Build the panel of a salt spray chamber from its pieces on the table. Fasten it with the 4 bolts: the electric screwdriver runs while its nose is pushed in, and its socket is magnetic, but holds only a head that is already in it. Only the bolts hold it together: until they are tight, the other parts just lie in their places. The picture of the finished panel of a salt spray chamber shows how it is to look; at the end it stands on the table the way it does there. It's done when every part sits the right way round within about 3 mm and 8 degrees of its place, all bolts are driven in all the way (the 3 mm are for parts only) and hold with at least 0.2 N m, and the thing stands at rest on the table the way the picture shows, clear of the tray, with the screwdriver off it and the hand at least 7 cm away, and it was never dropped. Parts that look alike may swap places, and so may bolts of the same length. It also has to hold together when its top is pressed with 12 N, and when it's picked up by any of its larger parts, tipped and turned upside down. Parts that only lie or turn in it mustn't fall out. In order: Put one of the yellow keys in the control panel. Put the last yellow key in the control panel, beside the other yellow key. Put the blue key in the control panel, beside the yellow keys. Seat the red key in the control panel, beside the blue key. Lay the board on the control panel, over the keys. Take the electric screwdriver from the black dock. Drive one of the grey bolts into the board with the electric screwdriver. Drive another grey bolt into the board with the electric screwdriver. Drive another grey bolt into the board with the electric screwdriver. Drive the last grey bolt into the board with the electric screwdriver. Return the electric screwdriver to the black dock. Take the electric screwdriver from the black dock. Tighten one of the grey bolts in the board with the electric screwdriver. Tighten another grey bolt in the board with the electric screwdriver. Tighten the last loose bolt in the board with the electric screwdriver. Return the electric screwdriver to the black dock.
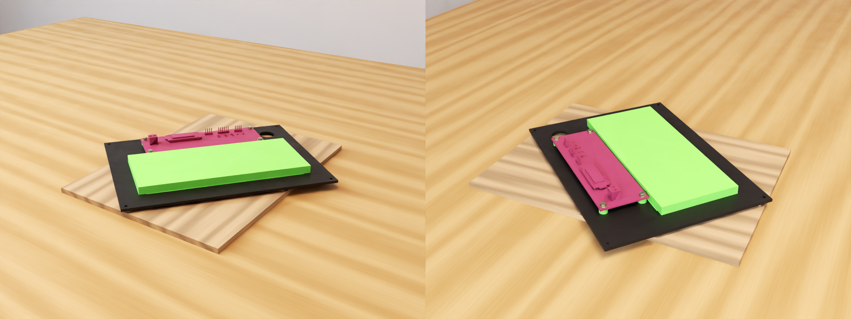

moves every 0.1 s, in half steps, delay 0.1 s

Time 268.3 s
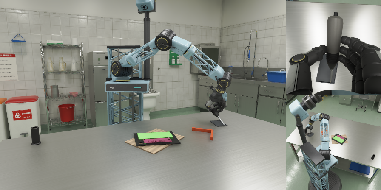C511 R633591595499583556596484524031t500471676i530526677m500526677r470525677e538469573

R504498497495490517500
R506498497493488519500
R506500497493486521500
R504500497493488521500
R504500497493490517500
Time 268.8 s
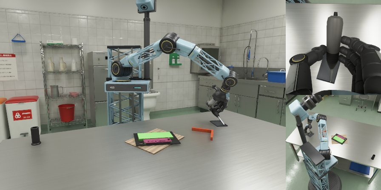C511 R633590594482584552594499534031t500471676i530526677m500526677r470525677e547475580

R502500498494492513500
hold
R499498496500502498500
R497496494504508489500
R495494495505512483500
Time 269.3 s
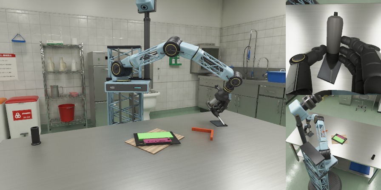C511 R633591595472583547592509539031t500471676i530526677m500526677r470525677e552478584

R495496493507516479500
R495496493508516476500
R495494493508516476500
R495496495508516476500
R495496495508518476500e446474464
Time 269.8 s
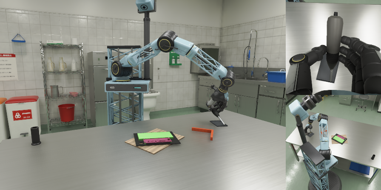C511 R633590594494583555596489527031t500471676i530526677m500526677r470525677e541470575

R493496495506516477500
R495496495507514481500
R497496494506510487500
R497496496
R498498498500502498500
